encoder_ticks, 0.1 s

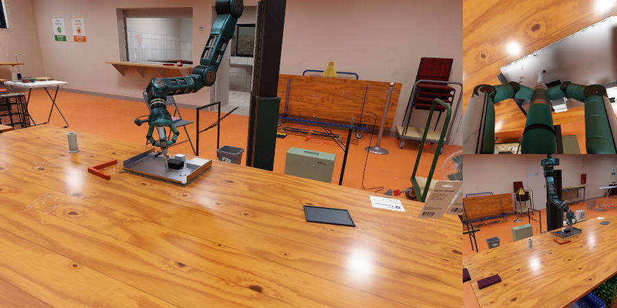R joints -41 21 68 42 -69 120, 355 362 119, -13 8 -99, 9 -99 -9, 24, tips 0 -21 135, 18 11 134, -17 10 134. Torso joints 816. Base. Camera 231 1474 494, -12 -93 -34, -99 11 5
1576,2284,2820,2526,1265,3410,24,0,-21,135,18,11,134,-17,10,134,816,0,0,2048

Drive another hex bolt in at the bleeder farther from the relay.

1601,2297,2791,2562,1253,3385,9,0,-12,129,1,1,119,-1,6,123,816,0,0,2048
